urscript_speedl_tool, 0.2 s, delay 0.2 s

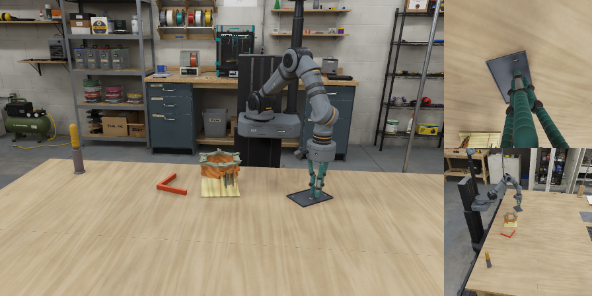R 357 568 1122, 0 100 0, 83 0 -55, 14. Base. Camera 595, 0 33 94, 100 0 0

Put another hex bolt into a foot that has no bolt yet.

speedl(in_tool([0.000, -0.001, 0.004, 0.00, 0.00, 0.00]), a=5)
rq_move(228)
set_base([0.000, 0.000, 0.00])
